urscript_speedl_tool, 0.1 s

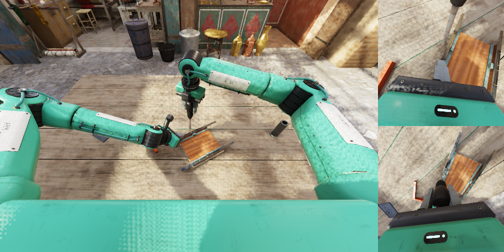R 6 431 436, 0 100 0, 86 0 -51, 37. L -41 587 390, 51 70 50, 70 0 -71, 0. Base. Head 0 52. Camera 640, 0 79 61, 100 0 0

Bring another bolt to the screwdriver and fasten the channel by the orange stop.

speedl(in_tool([0.000, 0.000, 0.000, 0.00, 0.00, 0.00]), a=5) # right
rq_move(190) # right
speedl(in_tool([0.000, 0.000, 0.000, 0.00, 0.00, 0.00]), a=5) # left
rq_move(255) # left
set_base([0.000, 0.000, 0.00])
set_head([0.00, 0.00])
